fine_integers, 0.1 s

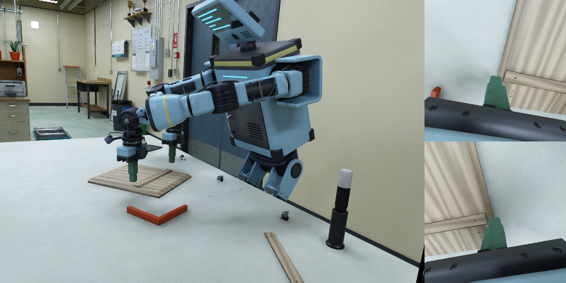R 386 -92 60, 3 2 -100, -81 -59 -4, 0. L 613 72 59, -4 -2 -100, -81 -58 4, 0. Base. Camera 957 1073 419, -54 -82 -20, -84 54 6
38569,-9212,6019,-27661,14100,-266,0,61295,7154,5884,27663,-14208,-369,0,0,0,0

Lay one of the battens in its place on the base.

38629,-9131,5819,-27663,14100,-261,0,61237,7073,5784,27660,-14212,-393,0,0,0,0
